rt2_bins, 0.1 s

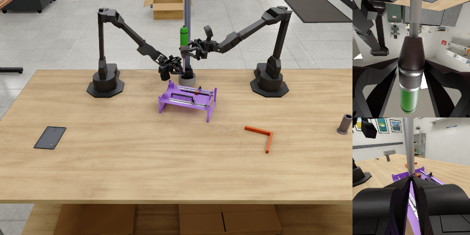R 173 -27 165, 67 73 -13, 73 -68 0, 2. L 182 -29 298, 24 -97 8, 97 24 0, 36. Camera 1519 -42 956, -78 -1 -63, -1 100 -1

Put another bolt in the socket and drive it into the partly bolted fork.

0 128 128 128 128 128 128 255 128 128 127 129 128 128 154
